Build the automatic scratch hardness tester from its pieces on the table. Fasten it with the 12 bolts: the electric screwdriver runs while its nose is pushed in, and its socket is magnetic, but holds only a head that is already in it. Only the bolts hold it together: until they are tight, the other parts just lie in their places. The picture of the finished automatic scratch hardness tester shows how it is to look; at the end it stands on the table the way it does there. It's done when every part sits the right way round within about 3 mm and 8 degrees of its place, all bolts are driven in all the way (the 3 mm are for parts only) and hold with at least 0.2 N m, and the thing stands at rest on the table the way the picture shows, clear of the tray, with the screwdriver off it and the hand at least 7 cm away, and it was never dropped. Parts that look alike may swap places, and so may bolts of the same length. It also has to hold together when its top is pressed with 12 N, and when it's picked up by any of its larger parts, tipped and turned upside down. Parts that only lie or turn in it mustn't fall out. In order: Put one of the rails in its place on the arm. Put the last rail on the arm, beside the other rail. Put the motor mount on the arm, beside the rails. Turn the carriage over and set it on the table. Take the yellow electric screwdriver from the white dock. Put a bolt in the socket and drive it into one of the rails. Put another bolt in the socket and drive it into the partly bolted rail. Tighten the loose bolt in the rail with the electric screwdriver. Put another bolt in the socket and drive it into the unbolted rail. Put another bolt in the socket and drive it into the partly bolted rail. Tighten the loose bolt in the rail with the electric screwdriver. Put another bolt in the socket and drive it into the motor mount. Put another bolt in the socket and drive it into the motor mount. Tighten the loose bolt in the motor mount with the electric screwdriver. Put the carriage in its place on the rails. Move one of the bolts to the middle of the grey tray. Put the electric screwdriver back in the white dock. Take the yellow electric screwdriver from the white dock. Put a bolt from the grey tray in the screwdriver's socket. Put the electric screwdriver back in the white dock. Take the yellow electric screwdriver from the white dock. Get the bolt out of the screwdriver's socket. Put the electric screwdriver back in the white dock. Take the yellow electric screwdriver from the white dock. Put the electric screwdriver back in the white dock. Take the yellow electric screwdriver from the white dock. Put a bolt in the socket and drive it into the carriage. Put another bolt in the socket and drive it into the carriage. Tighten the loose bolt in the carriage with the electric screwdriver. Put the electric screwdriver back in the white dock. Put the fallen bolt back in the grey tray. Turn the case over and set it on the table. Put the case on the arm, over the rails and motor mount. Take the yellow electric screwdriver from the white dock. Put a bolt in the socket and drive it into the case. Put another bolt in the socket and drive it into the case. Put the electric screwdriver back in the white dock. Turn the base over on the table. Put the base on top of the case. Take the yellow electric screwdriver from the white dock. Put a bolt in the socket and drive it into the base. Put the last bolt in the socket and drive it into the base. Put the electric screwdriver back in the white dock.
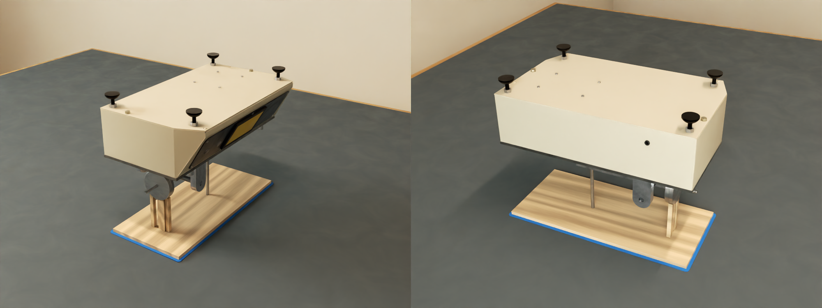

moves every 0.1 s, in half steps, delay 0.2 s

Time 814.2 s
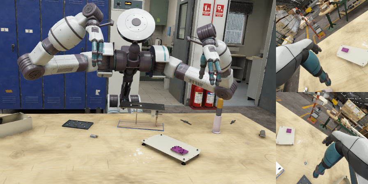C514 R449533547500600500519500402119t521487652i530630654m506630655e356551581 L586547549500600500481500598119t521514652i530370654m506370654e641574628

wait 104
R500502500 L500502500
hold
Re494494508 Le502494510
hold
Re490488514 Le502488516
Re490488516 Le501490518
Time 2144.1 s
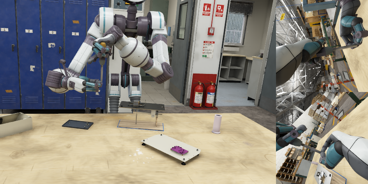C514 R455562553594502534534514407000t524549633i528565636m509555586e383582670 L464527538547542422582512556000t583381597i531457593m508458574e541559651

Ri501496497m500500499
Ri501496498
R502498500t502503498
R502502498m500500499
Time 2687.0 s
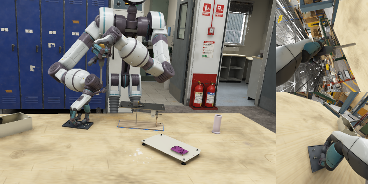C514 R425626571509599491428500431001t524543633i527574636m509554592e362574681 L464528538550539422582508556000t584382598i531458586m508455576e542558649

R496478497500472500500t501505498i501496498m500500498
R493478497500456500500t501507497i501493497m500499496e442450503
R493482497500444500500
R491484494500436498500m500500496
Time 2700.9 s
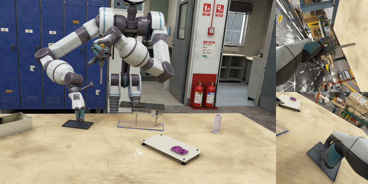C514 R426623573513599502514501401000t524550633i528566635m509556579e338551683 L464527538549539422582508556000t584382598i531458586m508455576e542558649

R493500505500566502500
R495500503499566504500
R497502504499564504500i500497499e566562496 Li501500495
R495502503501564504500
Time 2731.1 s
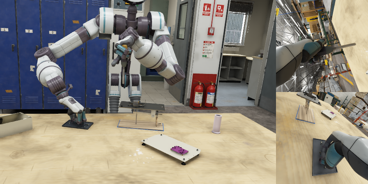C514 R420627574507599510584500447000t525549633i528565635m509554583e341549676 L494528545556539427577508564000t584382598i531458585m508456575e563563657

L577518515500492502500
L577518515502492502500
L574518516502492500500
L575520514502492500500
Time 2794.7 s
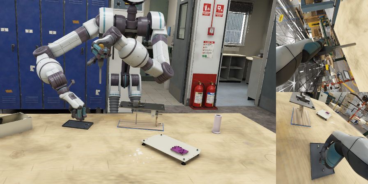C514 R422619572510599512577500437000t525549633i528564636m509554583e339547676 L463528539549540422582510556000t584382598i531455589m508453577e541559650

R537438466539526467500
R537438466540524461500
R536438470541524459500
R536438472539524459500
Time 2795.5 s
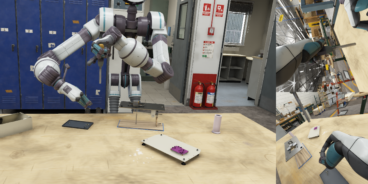C514 R440591561564562546551510415000t525549633i528564636m509554583e351553665 L463528539549540422582510556000t584382598i531455589m508453577e541559650

R539448477528524450500
R539452479524524452500
R534458482521522457500 L500498502
R525468488514516468500
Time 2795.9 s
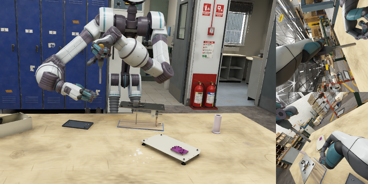C514 R449578555587525542540513409000t525549633i528564635m509554583e358560664 L463528539549540422582510556000t584382598i531455589m508453577e541559650

R516480493508510479500
R507490497
R502496500501502496500
hold
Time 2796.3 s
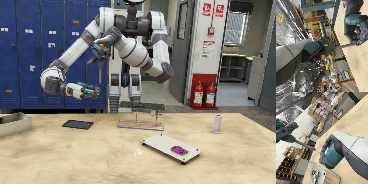C514 R454570552594503535534514407000t525549633i528564635m509554583e363568668 L463528539549540422582510556000t584382598i531455589m508453577e541559650

hold
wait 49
Rt500504498
hold
hold
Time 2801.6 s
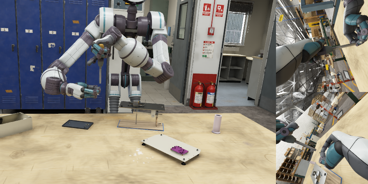C514 R454570552594502534534514407000t525549633i528564635m509554583e364568668 L463528539549540422582510556000t584382598i531455589m508453577e541559650

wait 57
Rt501504498
hold
hold
hold
hold
hold
hold
hold
hold
hold
hold
hold
hold
R502498500
R502494498m500500501
R503488496m500500502
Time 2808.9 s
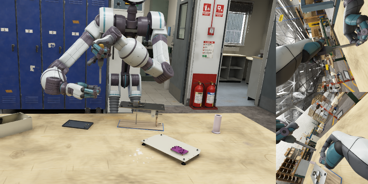C514 R454570552594502534534514407000t524549633i528564635m509554583e364568668 L463528539549540422582510556000t584382598i531455589m508453577e541559650

R501482496
R500480498m500500502
R500484498
R500490500
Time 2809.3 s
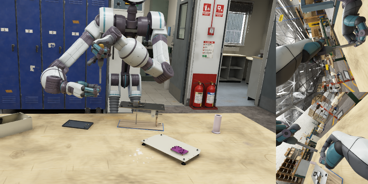C514 R454568552594502534534514407000t524549633i528564635m509554585e363568667 L463528539549540422582510556000t584382598i531455589m508453577e541559650

R500494500
R500494500
R500496500
Ri500498499
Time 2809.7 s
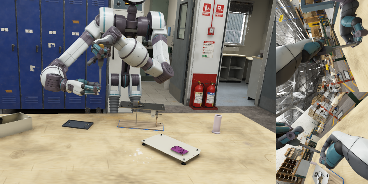C514 R454566551594502534534514407000t524549633i528564635m509554586e363567667 L463528539549540422582510556000t584382598i531455589m508453577e541559650

R498498502
hold
R499498504
R502498502
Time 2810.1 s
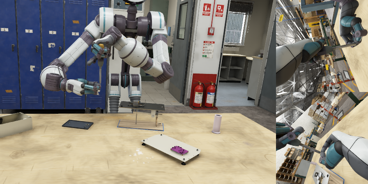C514 R454565551594502534534514407000t524549633i528564635m509554586e363567667 L463528539549540422582510556000t584382598i531455589m508453577e541559650

R504498501
hold
R502498498 Li501500495
Lm500497495
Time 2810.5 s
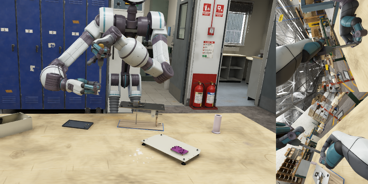C514 R454565552594502534534514407000t524549633i528565636m509554586e362567667 L463528539549540422582510556000t584382598i531455589m508453577e541559650

R500498498
R498500498
R498498498
R498498500
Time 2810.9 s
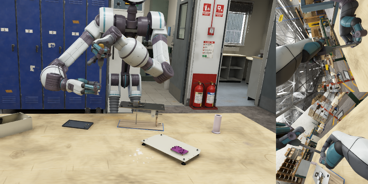C514 R454565551594502534534514407000t524549633i528565636m509554586e363567667 L463528539549540422582510556000t584382598i531455589m508453577e541559650

R498498502
hold
hold
hold
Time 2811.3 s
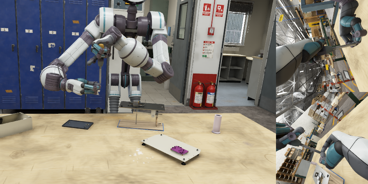C514 R454565551594502534534514407000t524549633i528565636m509554586e363567667 L463528539549540422582510556000t584382598i531455589m508453577e541559650

hold
hold
R502498500
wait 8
R500496500
R500494500
R500492500
hold
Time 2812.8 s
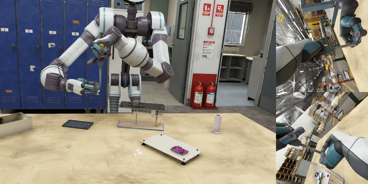C514 R454565551594502534534514407000t524549633i528565636m509554586e363567667 L463528539549540422582510556000t584382598i531455589m508453577e541559650

R500494500
R498494500
R498492500
R500492502
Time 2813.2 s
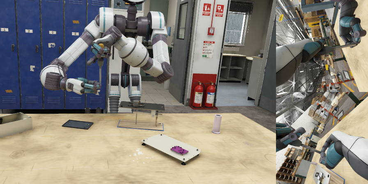C514 R454564551594502534534514407000t524549633i528565636m509554586e362566667 L463528539548540422582510556000t584382598i531455589m508453577e541559650

R500492502
R500492500 Li500500495
hold
R500494500i501496498
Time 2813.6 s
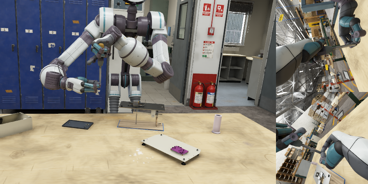C514 R454563552594502534534514407000t523549633i528565636m509554586e362566667 L463527539548541422582510556000t584382598i531455589m508453577e541559650

Rm500500499
R500494500i501497498
Li500500495
Rm500500501
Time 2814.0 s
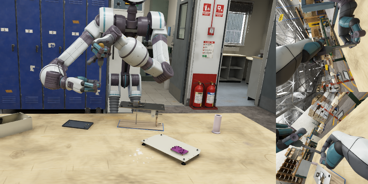C514 R454562552594502534534514407000t522549633i528565636m509554586e362566667 L463527539548541423582510556000t584382598i531455588m508453577e541559650

R500494500
hold
Li501500495
hold
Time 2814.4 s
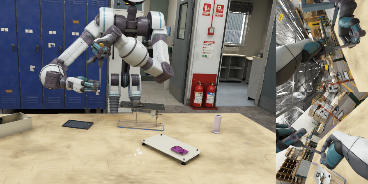C514 R454562552594502534534514407000t521549634i528566636m509554586e362566667 L463527539548541423582510556000t584382598i531455588m508453577e541559650

hold
Rt505504498
Re567560511
hold
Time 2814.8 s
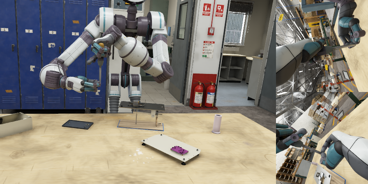C514 R454562552594502534534514407000t521549634i528566636m509554586e362566667 L463527539548541423582510556000t584382598i531455588m508453577e541558650

Li500500495
hold
hold
Lm500497495
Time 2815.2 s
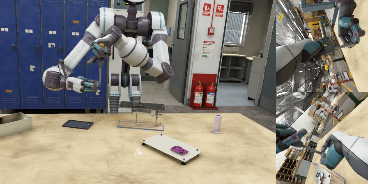C514 R454562551594502534533514407000t521548634i528565635m509554586e370573669 L463527539548541423582510556000t584382598i531456588m508453577e541559650

hold
R502498500
R502502500m500500499 Li500500495
R500508500m500500498
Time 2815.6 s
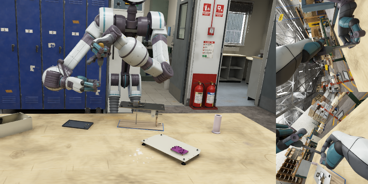C514 R454562552594502534534514407000t521548634i528565636m509554586e370573668 L463527539548541423582510556000t584382598i531456588m507453576e541559650

R500512500m500500497
R502518500t504504498i500497499
R504524501i500498499
R502530500 L500498500498500500500
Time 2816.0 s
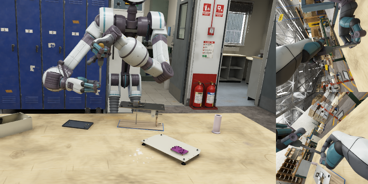C514 R454563551594502534534514407000t523548634i528565635m509554584e371574669 L463527539548541423582510556000t584382598i531456588m507453576e541559650

R500530498t500502499m500500501
R498524498i500499500m500500502
R498516500m500500503
R500508500
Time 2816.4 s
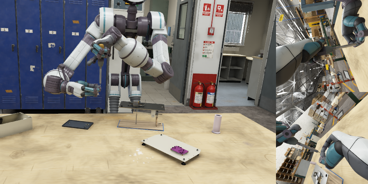C514 R454569551594502534534514407000t525550633i528564635m509554583e373575669 L463528539549540422582510556000t584382598i531456588m507453576e541559650

hold
hold
hold
hold
